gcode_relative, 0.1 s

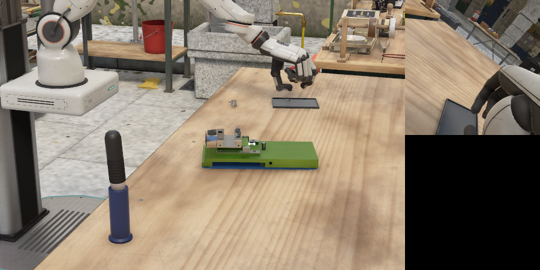R 814 180 807, 24 4 -97, 97 8 24, 12, tips 24 41 155, 25 87 156, 9 61 105, -14 57 94, -30 56 85. Base. Camera 1146 -1914 1415, -28 90 -34, 95 30 0

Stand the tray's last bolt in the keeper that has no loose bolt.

G91 G1 X-1.1 Y0.0 Z-0.5 A-0.1 B0.6 C3.3 S5.5
M100 (thumb) 0.6 5.2 0.3
